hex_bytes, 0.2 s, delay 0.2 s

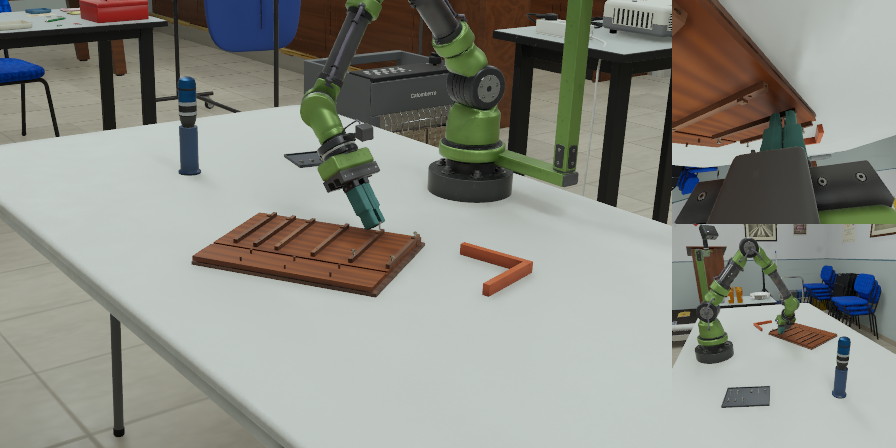R 73 557 1605, 44 80 -40, 67 0 74, 6. Camera 598, 1 33 94, 100 -2 0

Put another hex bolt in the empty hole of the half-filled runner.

806801804800800800FFA
